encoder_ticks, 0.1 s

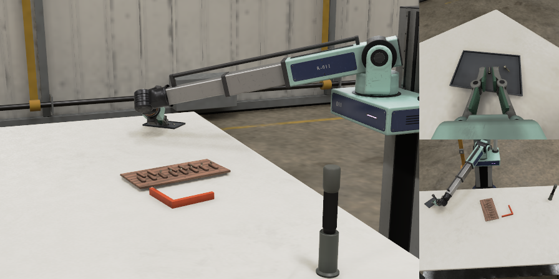R joints 32 77 197 197 -58 -86 -77, 644 -598 21, -49 -69 -53, -81 58 0, 12. Torso joints 600. Base. Camera 1272 1816 601, -31 -91 -26, -95 33 -1
2413,2927,197,197,1391,1067,1169,12,600,0,0,2048

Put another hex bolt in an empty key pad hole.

2416,2927,196,196,1390,1070,1167,12,600,0,0,2048
